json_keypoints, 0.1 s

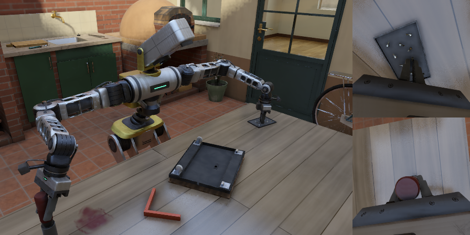R 378 -668 145, 6 -44 -90, -99 -12 0, 35. L 344 593 15, 0 -1 -100, 71 -70 0, 8. Base. Camera 1088 -811 748, -66 62 -43, 68 73 1
{"right": {"points": [371.3, -615.9, 253.1, 405.3, -665.2, 145.5, 350.8, -671.6, 145.2]}, "left": {"points": [344.2, 594.2, 135.1, 354.2, 583.5, 15.1, 334.0, 603.4, 15.0]}, "base": [0.0, 0.0, 0.000]}

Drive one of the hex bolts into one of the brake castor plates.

{"right": {"points": [371.4, -615.7, 252.7, 400.4, -665.5, 145.1, 355.9, -670.8, 144.8]}, "left": {"points": [344.9, 594.2, 134.7, 355.3, 583.0, 14.7, 334.3, 604.0, 14.6]}, "base": [-0.1, 0.0, 0.000]}
